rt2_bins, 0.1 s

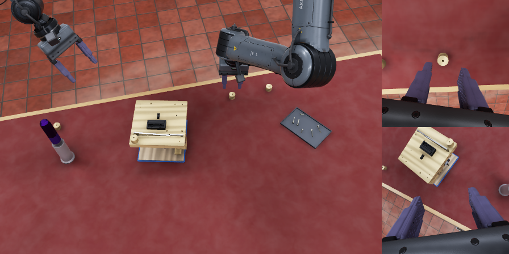R 401 -224 306, 0 52 -86, 94 -30 -18, 72. L 90 122 82, -1 0 -100, 42 -91 0, 43. Base. Camera 874 406 1078, -47 -28 -84, -46 89 -4

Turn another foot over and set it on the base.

0 128 128 128 128 128 128 60 127 128 127 128 128 128 140 128 128 128
